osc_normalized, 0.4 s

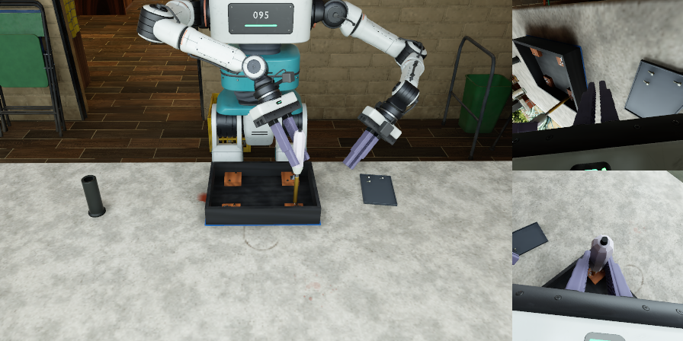R 589 91 183, 48 43 -77, 67 -74 0, 28. L 442 264 74, 31 -60 -74, -7 76 -65, 9. Base. Camera 1538 -31 781, -83 1 -56, 1 100 0

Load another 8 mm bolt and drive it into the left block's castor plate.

[0.000, 0.000, 0.000, 0.000, 0.000, 0.000, 1.00, 0.003, 0.052, -0.023, 0.222, -0.175, -0.359, 0.85, 0.000, 0.000, 0.000]
